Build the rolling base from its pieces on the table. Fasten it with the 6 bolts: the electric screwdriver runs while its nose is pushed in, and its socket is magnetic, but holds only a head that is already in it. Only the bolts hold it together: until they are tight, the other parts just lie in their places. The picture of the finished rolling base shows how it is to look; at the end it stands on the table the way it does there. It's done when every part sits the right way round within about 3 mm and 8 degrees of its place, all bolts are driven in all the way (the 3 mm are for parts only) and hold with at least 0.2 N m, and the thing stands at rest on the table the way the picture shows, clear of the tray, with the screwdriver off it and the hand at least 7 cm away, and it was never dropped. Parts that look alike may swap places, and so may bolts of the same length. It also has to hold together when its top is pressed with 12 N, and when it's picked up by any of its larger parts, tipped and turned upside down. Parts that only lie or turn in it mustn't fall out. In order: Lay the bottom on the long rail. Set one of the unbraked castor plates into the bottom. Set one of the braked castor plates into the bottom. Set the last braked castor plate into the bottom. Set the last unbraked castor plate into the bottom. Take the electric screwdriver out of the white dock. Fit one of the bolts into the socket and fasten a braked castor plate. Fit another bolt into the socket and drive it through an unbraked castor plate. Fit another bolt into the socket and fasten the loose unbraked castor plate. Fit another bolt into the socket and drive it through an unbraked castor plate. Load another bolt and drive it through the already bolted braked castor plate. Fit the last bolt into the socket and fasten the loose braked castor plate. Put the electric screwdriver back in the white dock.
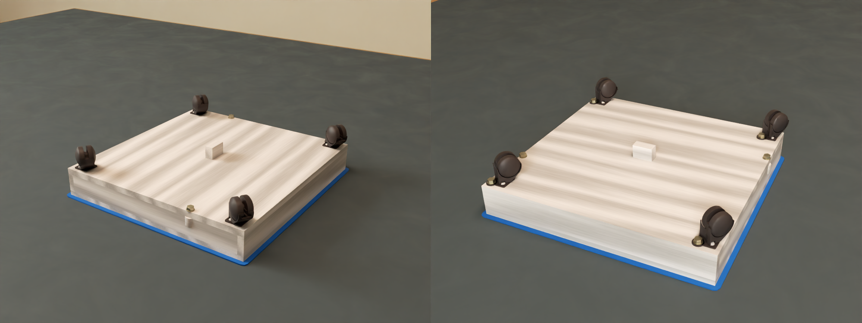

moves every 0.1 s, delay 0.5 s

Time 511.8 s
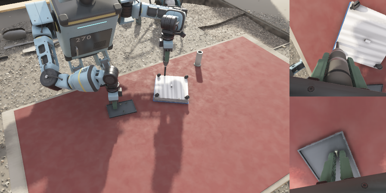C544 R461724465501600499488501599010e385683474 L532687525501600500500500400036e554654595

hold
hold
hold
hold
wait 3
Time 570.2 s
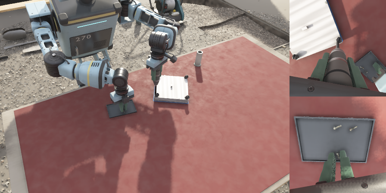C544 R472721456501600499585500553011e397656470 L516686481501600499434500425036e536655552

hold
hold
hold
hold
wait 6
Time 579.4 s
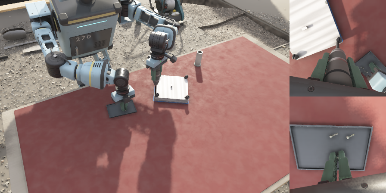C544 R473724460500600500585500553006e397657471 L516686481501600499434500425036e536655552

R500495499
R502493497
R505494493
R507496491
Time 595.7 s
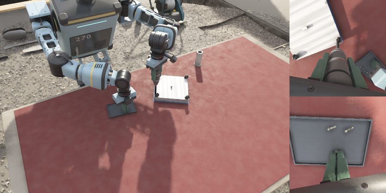C544 R474724457500600500585500553002e400657472 L516686481501600499434500425036e536655552

L500497500
L500494500
L500493500
L500495500
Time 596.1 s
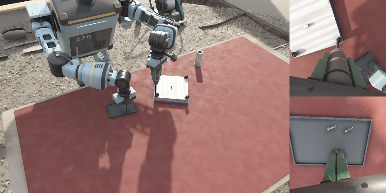C544 R474724457500600500585500553002e400657472 L516686482501600499439500421036e537655552

hold
hold
hold
Le494514496
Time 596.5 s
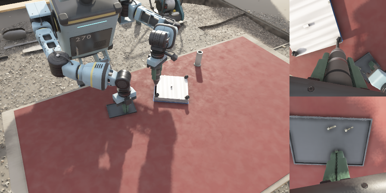C544 R475724457500600500585500553002e400657472 L516684482501600499439500420036e536654552

hold
hold
L500498500
hold
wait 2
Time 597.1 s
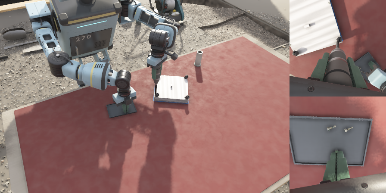C544 R475724457500600500585500553002e400657472 L516684482501600499439500421036e535656551

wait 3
R500500500
R500493500
R500484500
R502475503502505497500
R505471508504511494500
R509472512506516491500
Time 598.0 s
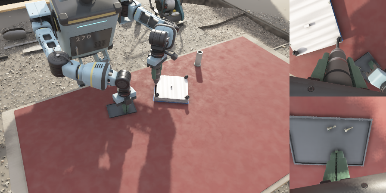C544 R475724457500600500585500553002e400657472 L516684482501600499439500420036e535658551

R512475515508520489500
R514478518511523489500
R516481522512523489500
R518485524513523490500
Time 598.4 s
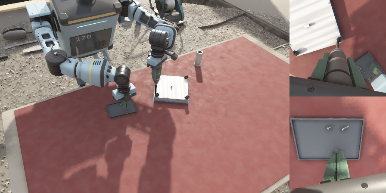C544 R475716458503600502587497549002e399654471 L516684482501600499439500420036e535658551

R518487524514522490500
R518490524515522490500 L500493500e502493500
R519491525516522491500 L500485500e503484500
R519493525517521492500 L500474501e505474502
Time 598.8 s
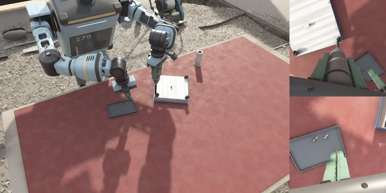C544 R481706465521597511596478519002e393653468 L516684482501600499439500420036e535658551

R520493525518520492500 L501466504499500502500e507467504
R520495525520519493500 L504462510498500505500e512465514
R520495525520518493500 L508458518496500507500e517464525
R520496525521517494500 L512462526495500509500e521468537
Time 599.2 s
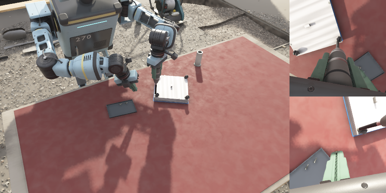C544 R488701475540589521591464481002e390656468 L516682482501600499439500421036e535657551

R520498524522517494500 L515469533495500510500e522473545
R522497523522516494500e504521509 L519476537495500510500e522481550
R522498522523515495500 L520483539495500510500
R523500523522512496500 L519492539496500509500
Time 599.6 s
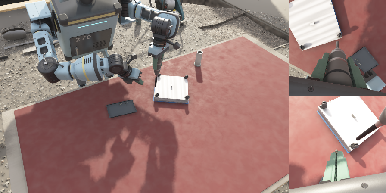C544 R497698486557577530576465446002e390663469 L517668484496600497439496421036e538644553

R527495522519510496500 L517494535496500507500
R523500518512506498500 L510505524498500504500
R518500512 L503510511
R510499505 L499508502
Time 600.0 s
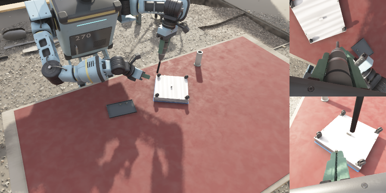C544 R506697497571560537557481420002e391670472 L524656499483598489441481421036e548632571

R504500502500500500500 L500503500
hold
hold
hold
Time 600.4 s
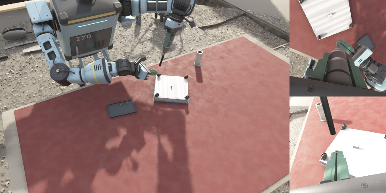C544 R517696505578548540547498412002e397678478 L530656511474595485443472422036e553636588

R499500500
hold
hold
hold
hold
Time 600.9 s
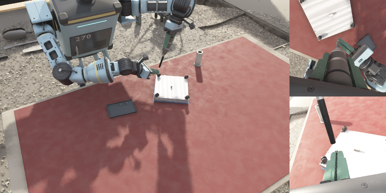C544 R519696506578548540547499412002e399678479 L530658511475596485443473422036e553637589

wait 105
R501498501
R502495502
R502493502
R502493501
R502494501
R501495501
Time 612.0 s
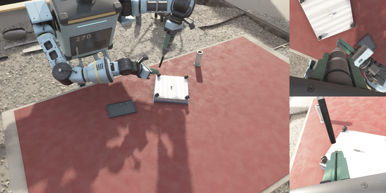C544 R518696506578548540547499412002e399678479 L530658511475596485443473422036e553637589

R500496500
R500497500
R501497500
hold
